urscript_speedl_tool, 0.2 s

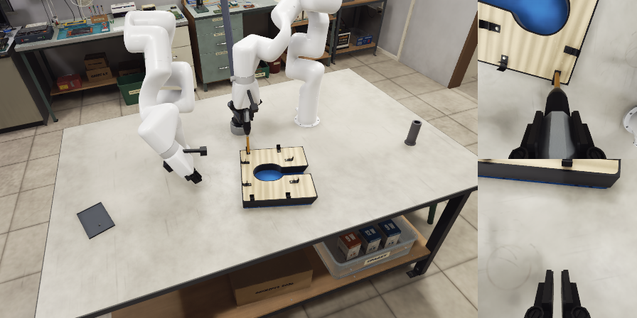R -209 818 891, 44 90 6, 14 0 -99, 8. L -9 688 1094, 0 100 1, -95 0 -31, 29. Camera 923, -4 64 77, 100 6 0

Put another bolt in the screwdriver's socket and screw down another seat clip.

speedl(in_tool([0.000, 0.000, 0.000, 0.00, 0.00, 0.00]), a=5) # right
rq_move(229) # right
speedl(in_tool([0.004, -0.002, -0.017, 0.03, -0.01, 0.00]), a=5) # left
rq_move(252) # left
